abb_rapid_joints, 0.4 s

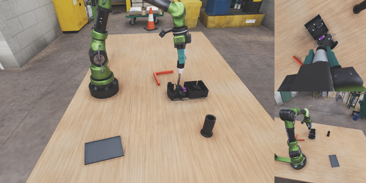R joints -22 14 -24 102 -20 65 -2, 427 -22 197, 17 -13 -98, -28 -96 8, 39. Camera 260 -793 579, -7 80 -60, 100 5 -5
MoveAbsJ [-22.0,13.8,-24.4,101.6,-19.9,65.4,-2.4], vmax, fine, tool0;
g_MoveTo 39.4;

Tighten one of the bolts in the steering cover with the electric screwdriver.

MoveAbsJ [-21.9,13.8,-24.4,101.8,-19.8,65.0,-2.3], vmax, fine, tool0;
g_MoveTo 29.9;
